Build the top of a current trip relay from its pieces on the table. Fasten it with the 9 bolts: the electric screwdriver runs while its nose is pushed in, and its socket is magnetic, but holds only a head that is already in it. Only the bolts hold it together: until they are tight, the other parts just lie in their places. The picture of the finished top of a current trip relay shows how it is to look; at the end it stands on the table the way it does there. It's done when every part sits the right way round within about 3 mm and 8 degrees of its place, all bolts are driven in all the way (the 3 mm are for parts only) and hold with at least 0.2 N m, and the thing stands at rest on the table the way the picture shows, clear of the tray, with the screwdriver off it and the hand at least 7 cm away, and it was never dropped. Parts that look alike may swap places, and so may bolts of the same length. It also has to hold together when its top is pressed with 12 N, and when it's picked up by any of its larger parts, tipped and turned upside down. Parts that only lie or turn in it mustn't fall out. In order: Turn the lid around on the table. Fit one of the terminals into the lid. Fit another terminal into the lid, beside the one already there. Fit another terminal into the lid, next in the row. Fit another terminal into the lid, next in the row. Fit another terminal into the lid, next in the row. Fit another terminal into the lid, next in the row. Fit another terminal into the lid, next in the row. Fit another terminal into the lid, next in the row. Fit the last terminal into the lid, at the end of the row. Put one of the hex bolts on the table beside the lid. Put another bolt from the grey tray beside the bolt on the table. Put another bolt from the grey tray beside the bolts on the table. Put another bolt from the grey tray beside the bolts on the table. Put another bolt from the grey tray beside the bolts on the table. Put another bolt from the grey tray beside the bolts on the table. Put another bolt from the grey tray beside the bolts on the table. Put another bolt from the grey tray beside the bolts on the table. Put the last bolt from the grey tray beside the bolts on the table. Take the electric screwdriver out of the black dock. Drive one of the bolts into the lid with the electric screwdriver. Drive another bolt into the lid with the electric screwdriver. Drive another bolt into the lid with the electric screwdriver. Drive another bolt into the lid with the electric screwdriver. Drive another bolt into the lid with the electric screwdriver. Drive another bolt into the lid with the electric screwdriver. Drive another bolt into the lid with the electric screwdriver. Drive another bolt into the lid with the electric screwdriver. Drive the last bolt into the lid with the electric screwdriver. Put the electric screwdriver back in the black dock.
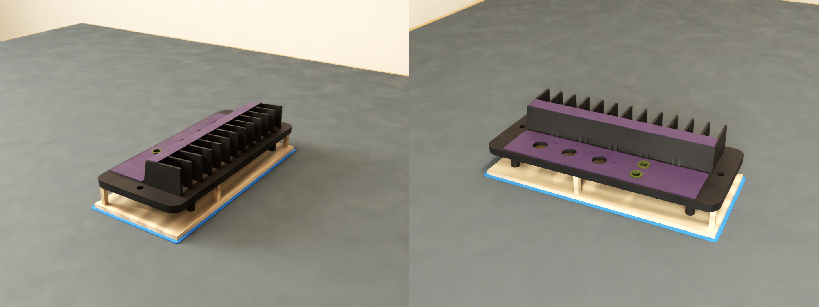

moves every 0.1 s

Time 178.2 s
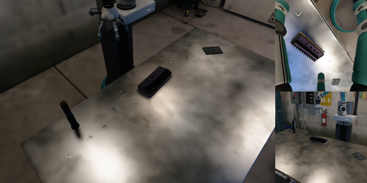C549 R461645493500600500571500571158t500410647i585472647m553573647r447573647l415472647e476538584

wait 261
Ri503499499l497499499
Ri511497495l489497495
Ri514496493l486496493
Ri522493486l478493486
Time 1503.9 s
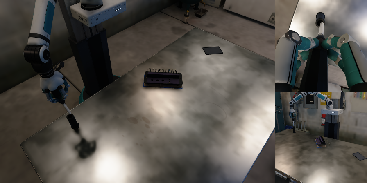C549 R405668389500600500536500407026t500480643i514495642m510516643r483518645l475492645e415558479

Rt499522486
Rt499522485r524464463
Rt499522485i478511483l540515465
Rt499522486m480476477
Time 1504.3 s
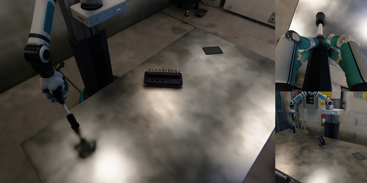C549 R405668389500600500536500407026t500480643i515494643m511516643r485519645l476493645e415558479

Rt499522486r523464465l540514466
Rt499522486 B500502500
Rt498522486i478512484 B500511501
Rt498522485i479512484m479477477r523463464l541514465 B501524501
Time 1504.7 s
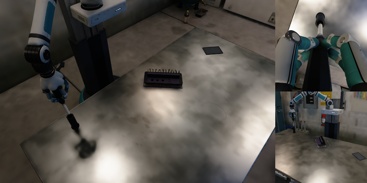C549 R406669390500600500536500407026t500480643i515494643m511516643r485519645l476493645e416558480

Rt498522486 B501537501
Rt498522485 B501548502
Rt498522485 B501557503
Rt498522485 B501562503
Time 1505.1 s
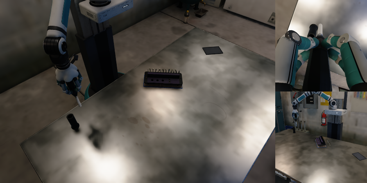C549 R419668401500600500537500407026t500480643i515494643m511516643r485519645l476493645e431557494

Rt498522486i480512485l540513466 B501564503
Rt498522486 B502563503
Rt498522486m479478478l541514465 B502559503
Rt498522486 B501552503
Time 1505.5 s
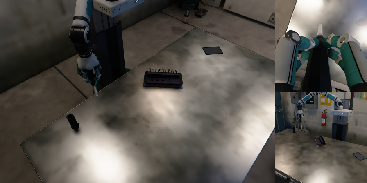C549 R442668423500600500538500407026t500480643i515494643m511516643r485518645l476492645e450558512

Rt498522486 B500543502
Rt498522486i481512486r523464464 B500532501
Rt498522486 B501519501
Rt498522485r523464463l540514465
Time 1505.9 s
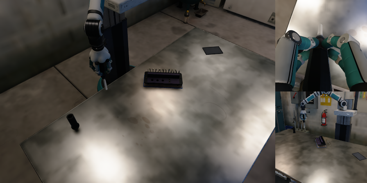C549 R453668434500600500538500407026t500480643i515494643m511516643r485518645l476492645e460558523

Rt498522486
Rt498522486
Rt498522486r523464464
Rt498522486i482512487m479478478
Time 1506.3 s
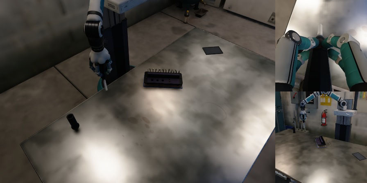C549 R452668432500600500538500408026t500480643i515494643m511516643r485518645l476492644e460558523

Rt498522486
Rt498521486
Rt498521486
Rt497521486m479479479
Rt497521486i483512488r523464463l541514464
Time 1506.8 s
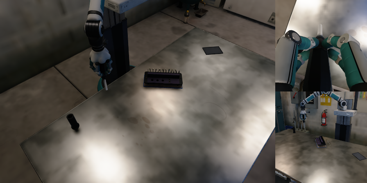C549 R452668433500600500538500408026t500480643i516494643m511516643r485518645l476492644e460558523

Rt497521486
Rt497521486
R501497502t497521486
R506498503501497501500t497521486
R513498504502492503500t497521486i483511488
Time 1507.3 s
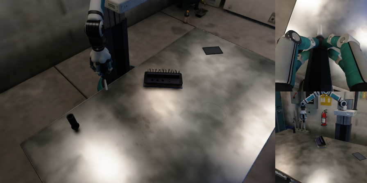C549 R453668433500600501539501408027t500480643i516494643m511516643r485518645l476492644e461558523

R525498506504486505500t497521486
R535497509506480507500t497521486
R544498512507476509500t497521486i484511488
R548500514508473510500t497521486i484511489
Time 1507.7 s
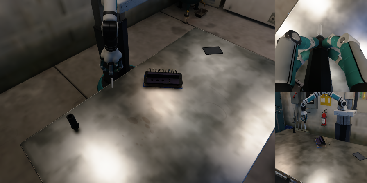C549 R464668436491599506558510420026t500479643i516494643m511516643r485518645l476492644e470558522

R551501516508472510500t497521486
R552501518508471510500t497521486m479479479
R551502521508471510500t497521486
R550504524508472510500t497521486
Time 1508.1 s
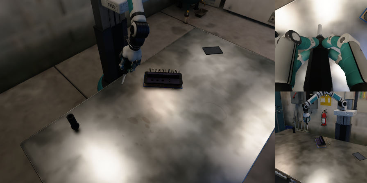C549 R488670444470595510585531457027t500479643i516494644m511516643r485518645l476492644e485559524

R550505528508472510500t497521486
R550505531507471510500t497521486m479480479l541514463
R548505532507471510500t497521486i484511489
R546506533507471510500t497521486
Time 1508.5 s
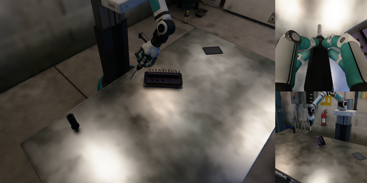C549 R508672456453588503588547499027t500480643i516494644m511517643r485519645l477493644e500559530

R545506535507471510500t497521486r522464464l540513464
R544506538507471510500t497521486
R542505540507471511500t497521486i485511489
R540505541507470511500t497521486
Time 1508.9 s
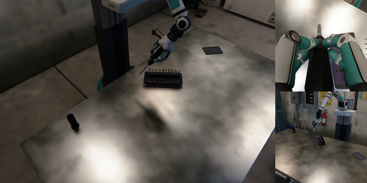C549 R526675472441580488571558540027t500480643i516494644m511517643r485519645l477493644e514558539

R539506540506470511500t497521486
R538507540506471511500t497521487
R535506540506471511500t497521487
R532505540506471511500t497521487i485511490r521463464
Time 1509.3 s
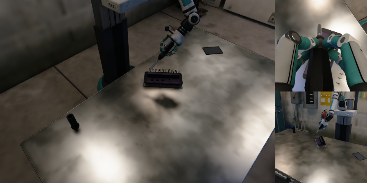C549 R543678488438571468536563569027t500480643i516494644m511517643r485519645l477493644e526559551

R529505540505471512500t497521487
R526506541505471512500t497521487l540513465
R523507540505470512500t497521487m478480480
R520509538504470512500t497521487
